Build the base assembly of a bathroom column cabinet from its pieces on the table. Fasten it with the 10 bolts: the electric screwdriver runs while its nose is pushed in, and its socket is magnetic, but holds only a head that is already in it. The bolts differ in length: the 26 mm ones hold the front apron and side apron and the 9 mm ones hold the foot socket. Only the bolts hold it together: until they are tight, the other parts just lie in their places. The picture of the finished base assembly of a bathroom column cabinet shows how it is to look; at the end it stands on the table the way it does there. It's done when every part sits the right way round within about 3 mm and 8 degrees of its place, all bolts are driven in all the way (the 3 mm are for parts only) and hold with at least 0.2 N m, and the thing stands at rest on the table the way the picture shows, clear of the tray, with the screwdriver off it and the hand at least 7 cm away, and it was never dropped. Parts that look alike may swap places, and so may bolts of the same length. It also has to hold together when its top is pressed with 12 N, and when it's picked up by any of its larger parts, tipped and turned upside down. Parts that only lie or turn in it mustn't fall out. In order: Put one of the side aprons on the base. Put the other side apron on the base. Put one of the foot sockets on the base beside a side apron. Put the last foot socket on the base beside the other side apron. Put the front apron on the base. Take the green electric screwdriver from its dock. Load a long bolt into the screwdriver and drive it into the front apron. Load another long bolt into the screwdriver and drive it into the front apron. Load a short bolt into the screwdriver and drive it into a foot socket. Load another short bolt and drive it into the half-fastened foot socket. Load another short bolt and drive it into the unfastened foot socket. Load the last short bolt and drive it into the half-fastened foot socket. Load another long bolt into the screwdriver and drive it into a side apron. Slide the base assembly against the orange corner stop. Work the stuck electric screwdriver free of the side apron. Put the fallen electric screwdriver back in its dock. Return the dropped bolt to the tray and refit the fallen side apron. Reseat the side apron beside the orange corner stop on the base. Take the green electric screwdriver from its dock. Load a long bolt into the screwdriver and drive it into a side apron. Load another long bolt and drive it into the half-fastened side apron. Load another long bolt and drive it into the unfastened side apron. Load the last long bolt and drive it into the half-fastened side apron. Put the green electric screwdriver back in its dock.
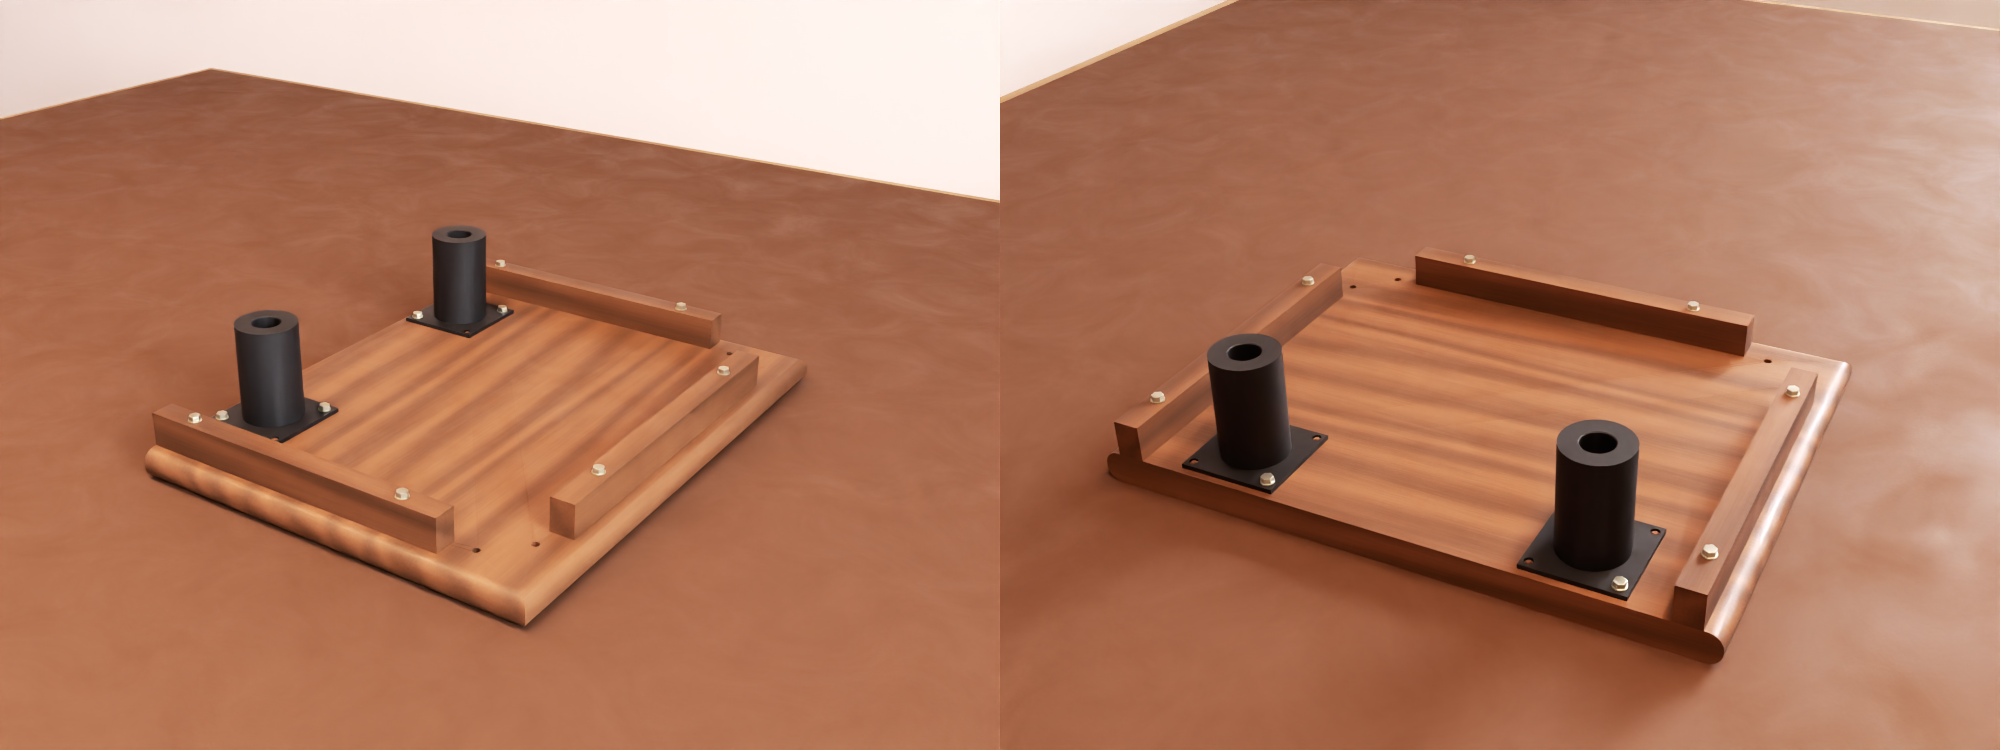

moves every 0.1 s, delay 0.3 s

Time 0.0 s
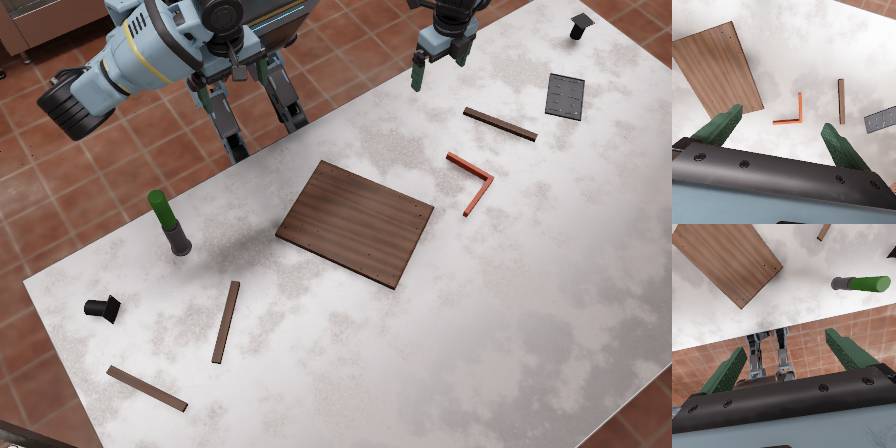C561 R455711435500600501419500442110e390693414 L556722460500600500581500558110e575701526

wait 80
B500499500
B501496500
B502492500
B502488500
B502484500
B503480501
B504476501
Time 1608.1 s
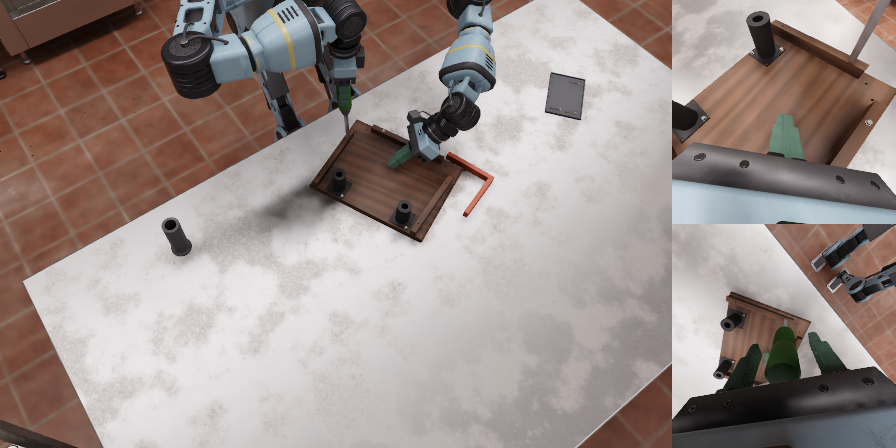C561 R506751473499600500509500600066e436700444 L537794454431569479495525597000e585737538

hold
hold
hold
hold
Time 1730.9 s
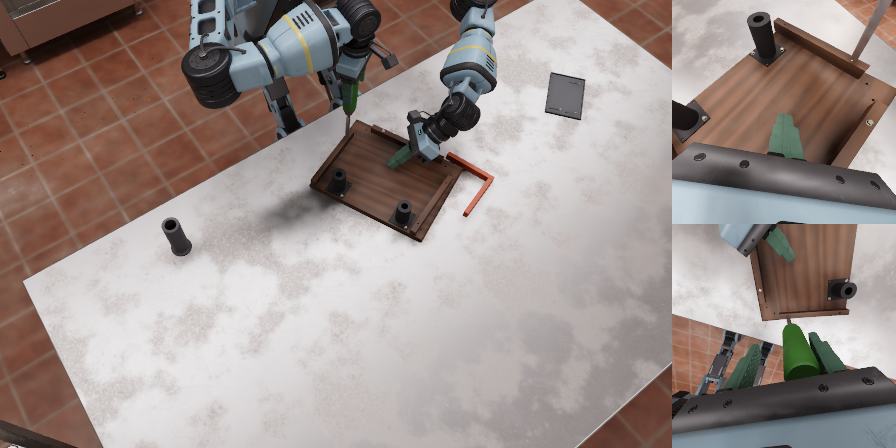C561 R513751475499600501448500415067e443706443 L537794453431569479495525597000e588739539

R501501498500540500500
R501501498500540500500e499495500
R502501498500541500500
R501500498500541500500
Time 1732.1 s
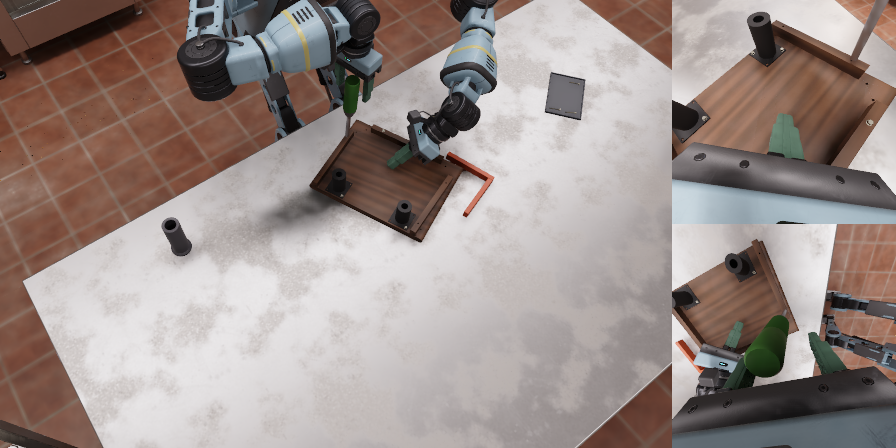C561 R513751474499600500435499576066e442701444 L537794453431569479495525597000e588739539

R501502498500541500500e499495501
R500502499501540500500 Le499506500
R502499498500528499500e499494501
R500502499500511501500
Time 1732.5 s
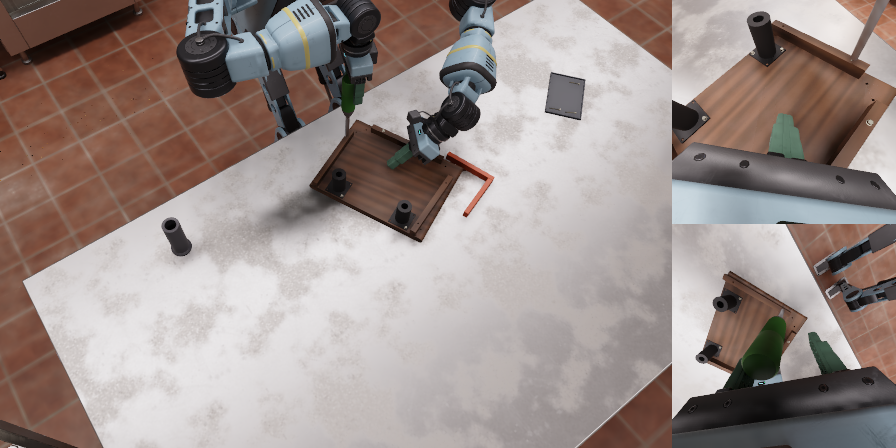C561 R513751475499600500492500600066e443700444 L537794453431569479495525597000e587738538

R501498498500502500500
R501503499
hold
hold
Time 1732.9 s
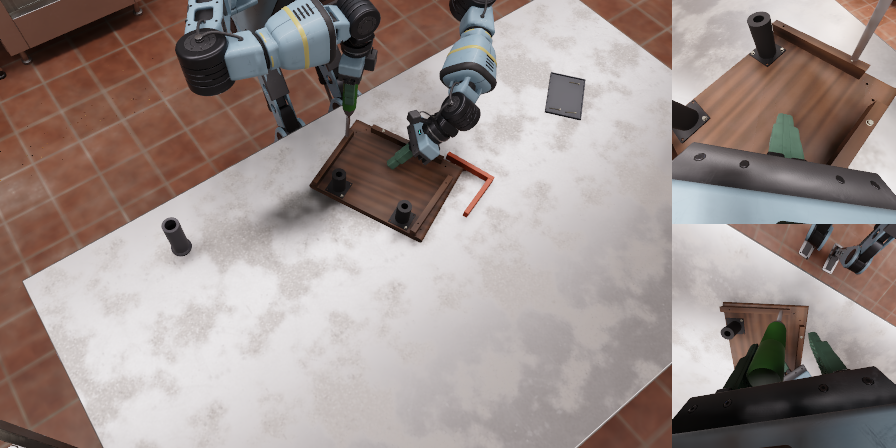C561 R513750475499600500525500597066e442698444 L537794453431569479495525597000e587738538

R501501498500500500469
hold
R503501498
hold
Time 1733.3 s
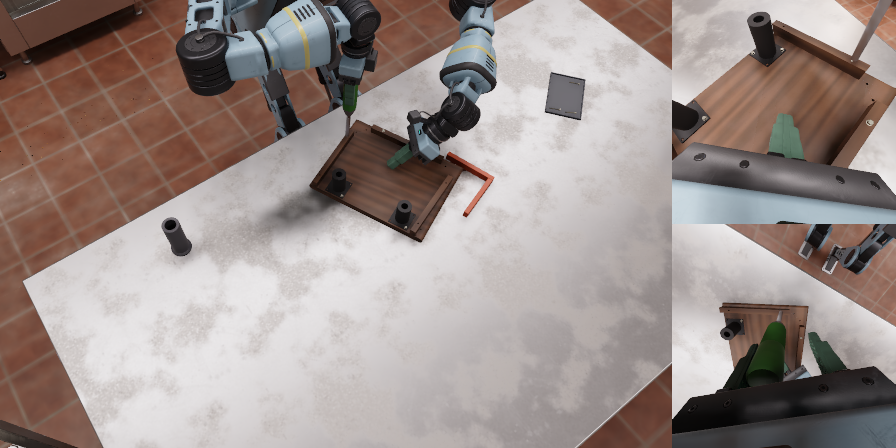C561 R513751475499600501525500597067e442698444 L537794453431569479495525597000e587738538

hold
R502501503500493500500
R502501504500485500500
R502500505500482500500
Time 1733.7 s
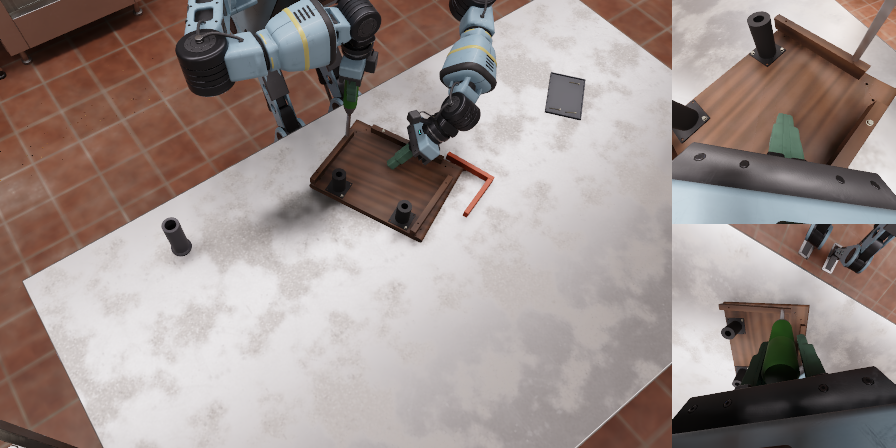C561 R513751474499600501525500597037e442699444 L537794453431569479495524597000e587738538

R502500505500481500500
R501500506500481500500
R501499506500481500500
R500499507501481500500
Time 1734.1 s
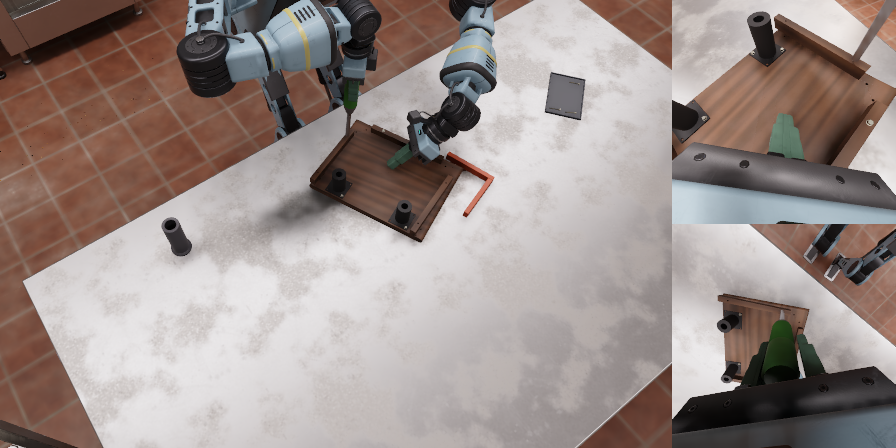C561 R513751474499600500505500600037e443699444 L537794453431569479495524597000e587738538

R499499507501480500500
R499499507501480500500
R498499506501481501500e500498500
R497499505501481501500
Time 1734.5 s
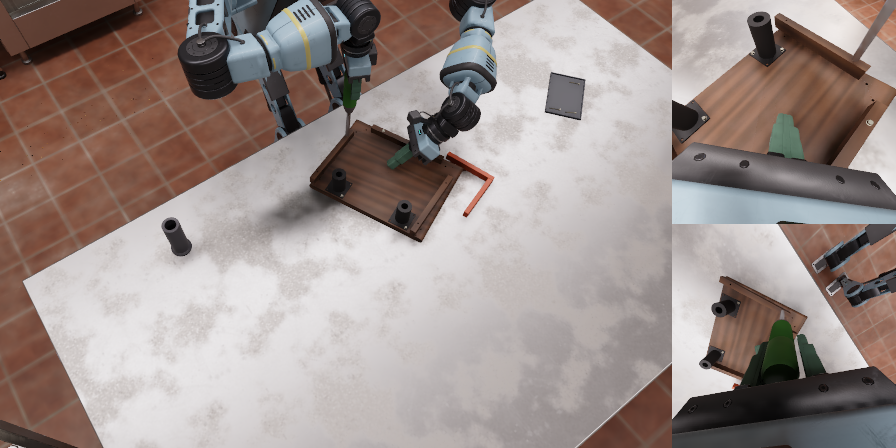C561 R512751476499600500477500597037e443700444 L537794453431569479495524597000e587738538

R497500504502481501500
R496501501501481501500
R497501499500481501500
R498502499500482501500
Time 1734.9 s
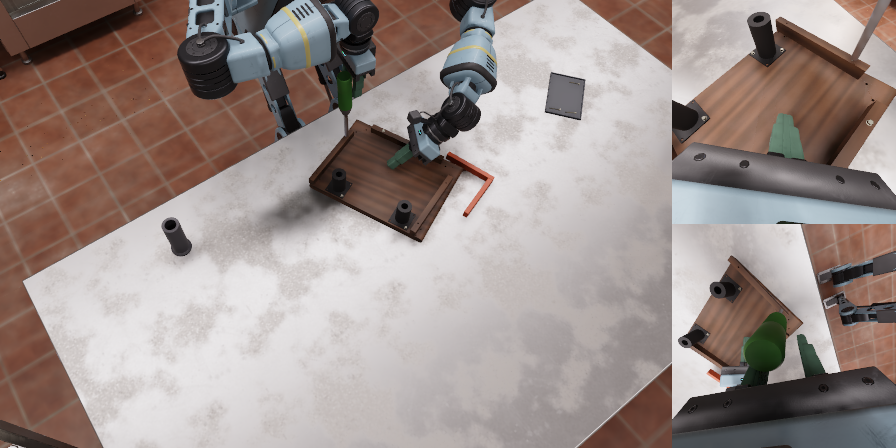C561 R512750478500600500450500586036e443701444 L537794453431569479495525597000e587738538

R499502499501482501500
R499502498501481500500
R499501498500482500500e498499500
R499500498500482500500
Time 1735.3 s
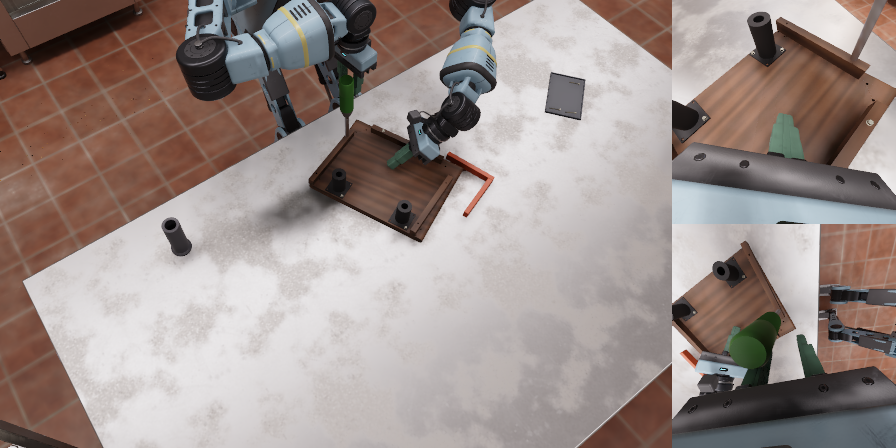C561 R511751478499600500427499569036e442702444 L537794453431569479495525597000e587738538

R499500498500481500500
R498501498500481500500
R498501498500482500500
R499501497500482500500
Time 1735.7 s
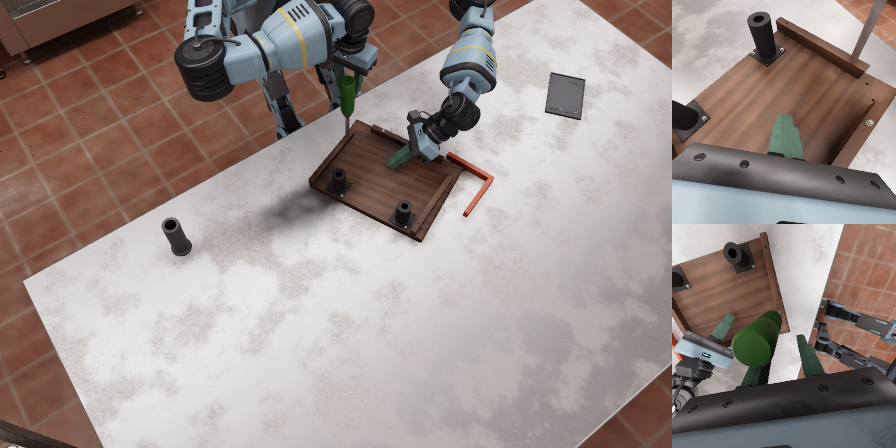C561 R510751478500600501411499545036e441702444 L537794453431569479495525597000e587738538

R499501497500482500500
R499501497500482500500
R499500497500482501500
R499500497500482501500e498498500
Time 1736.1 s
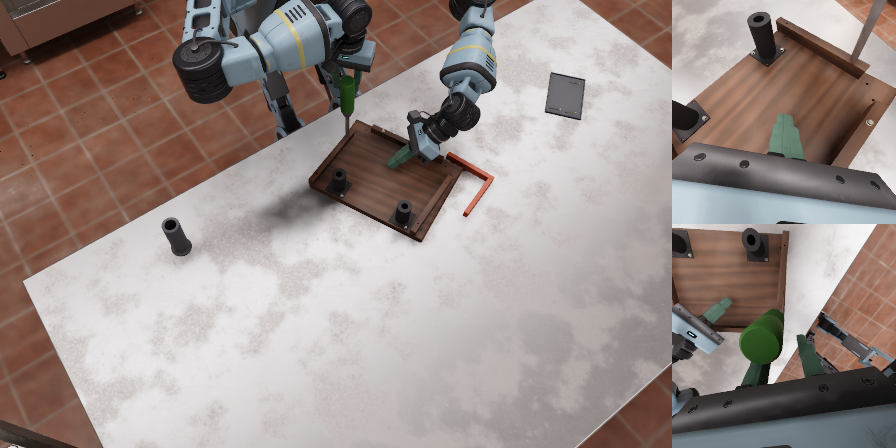C561 R509751477500600500402500518036e440704443 L537794453431569479495525597000e587738538

R499501496501482500500
R498502496501482500500
R498502496500482500500
R500501496500482500500
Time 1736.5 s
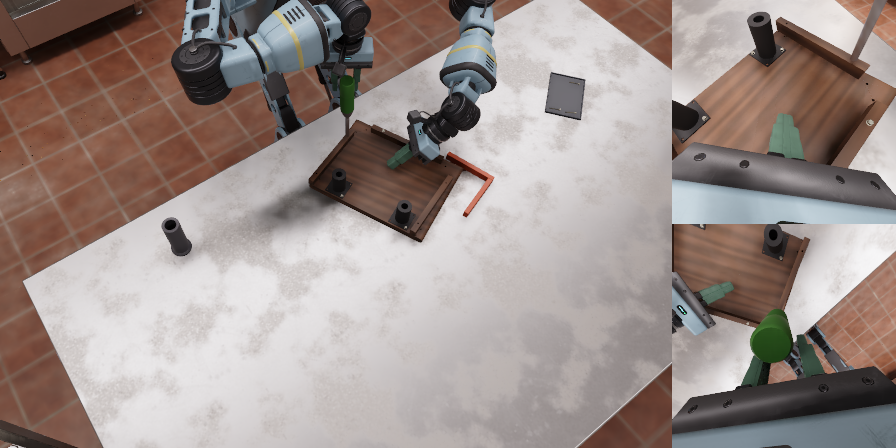C561 R508750477500600500401500490036e439704443 L537794453431569479495525597000e586738538

R500501497500482500500
R500501497500482500500
R500501496500481500500
R500501496500481500500
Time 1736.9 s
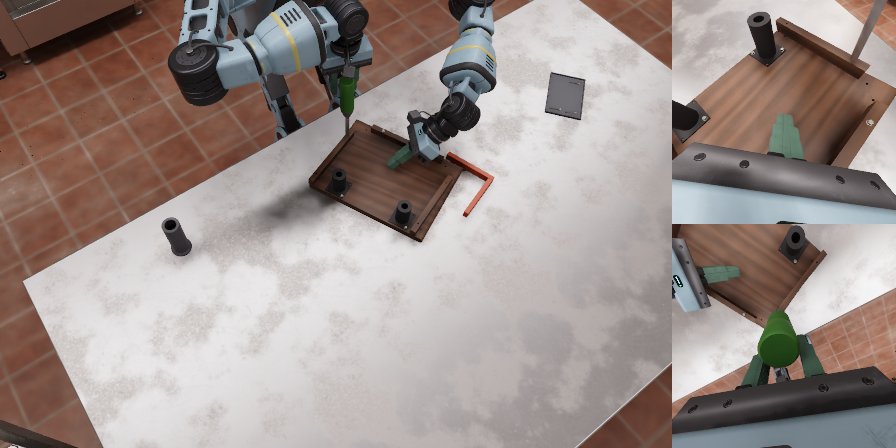C561 R507751476500600501407500462036e438705443 L537794453431569479495525597000e587738538

R500501496500482500500e499498500
R500500495500482501500
R500500496500482501500
R501500496500482500500
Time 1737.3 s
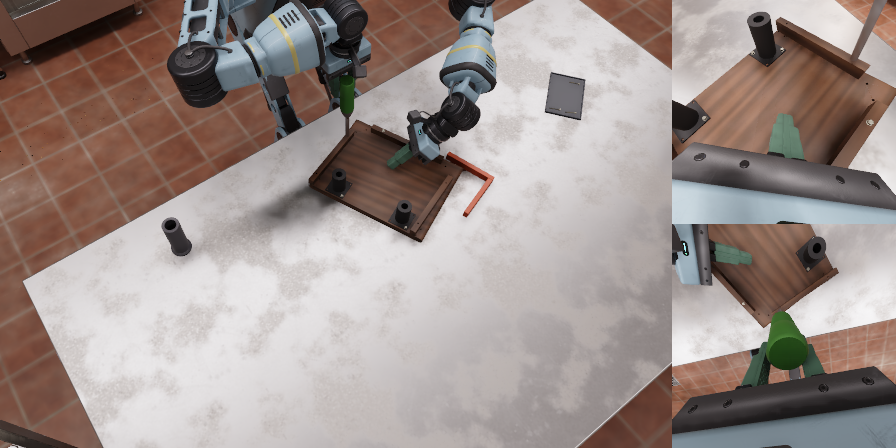C561 R507751475500600501422501437036e437705443 L537794453431569479495525597000e587738538

R501501496500482500500
R502501496501482500500
R502501496501482500500
R502501497500482500500
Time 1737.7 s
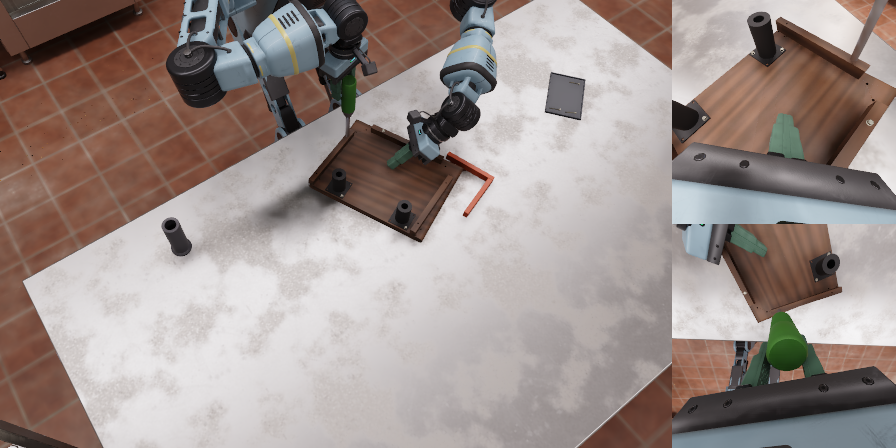C561 R507751474500600501443500418036e437706443 L537794453431569479495525597000e587739538

R502501497500482500500
R501501498500488500500
R501501498
R501501498500499500500
